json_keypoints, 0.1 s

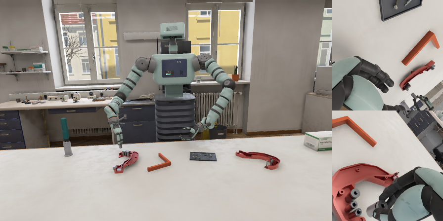R 473 -367 91, -2 5 -100, 95 31 0, 10, tips 13 28 104, 18 52 105, 4 51 105. L 407 9 109, 32 -88 34, -12 32 94, 32, tips 12 -17 104, 18 -62 105, 3 -61 105. Base. Camera 1556 -149 515, -97 5 -22, 6 100 -3
{"right": {"points": [475.0, -373.3, 210.5, 458.6, -371.8, 90.6, 487.5, -362.3, 90.7], "thumb": [13.4, 28.3, 104.2], "index": [17.7, 52.2, 105.1], "middle": [3.5, 50.5, 104.8]}, "left": {"points": [368.2, 114.6, 68.0, 404.1, 16.9, 133.2, 410.1, 0.3, 84.5], "thumb": [12.3, -17.1, 104.1], "index": [17.5, -61.7, 105.1], "middle": [3.5, -61.5, 105.1]}, "base": [0.0, 0.0, 0.000]}

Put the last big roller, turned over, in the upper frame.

{"right": {"points": [474.2, -380.1, 200.7, 465.2, -384.0, 80.7, 484.2, -377.8, 80.7], "thumb": [13.7, 37.1, 101.3], "index": [17.2, 45.7, 103.2], "middle": [3.2, 48.2, 103.5]}, "left": {"points": [368.2, 114.3, 68.1, 404.1, 16.7, 133.4, 410.2, 0.0, 84.4], "thumb": [12.5, -16.9, 104.1], "index": [17.5, -62.2, 105.1], "middle": [3.5, -61.9, 105.0]}, "base": [0.1, 0.1, 0.000]}
